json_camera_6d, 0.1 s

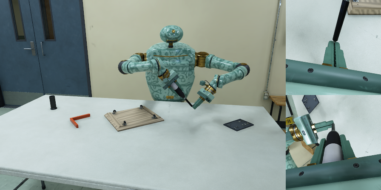R 210 -22 1285, 66 68 33, -73 67 7, 31. L 314 72 1333, -67 74 10, -17 -29 94, 2. Base. Camera 578, -2 -95 -30
{"right": {"position": [0.210, -0.022, 1.285], "rotation": [0.175, 0.293, -0.940, -0.734, 0.675, 0.074], "gripper": 0.031}, "left": {"position": [0.314, 0.072, 1.333], "rotation": [-0.722, -0.612, -0.323, -0.175, -0.290, 0.941], "gripper": 0.002}, "base": [0.000, 0.000, 0.000]}

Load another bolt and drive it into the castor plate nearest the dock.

{"right": {"position": [0.212, -0.020, 1.287], "rotation": [0.176, 0.293, -0.940, -0.734, 0.675, 0.073], "gripper": 0.000}, "left": {"position": [0.314, 0.071, 1.334], "rotation": [-0.722, -0.612, -0.323, -0.175, -0.290, 0.941], "gripper": 0.000}, "base": [0.000, 0.000, 0.000]}
